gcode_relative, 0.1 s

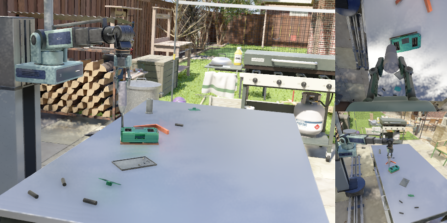R 584 -337 253, 2 -1 -100, 99 15 2, 37. Base. Camera 1145 -2028 555, -20 95 -23, 98 21 5

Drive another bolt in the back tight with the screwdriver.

G91 G1 X-0.3 Y0.5 Z0.0 A0.0 B0.0 C0.0 S1.4
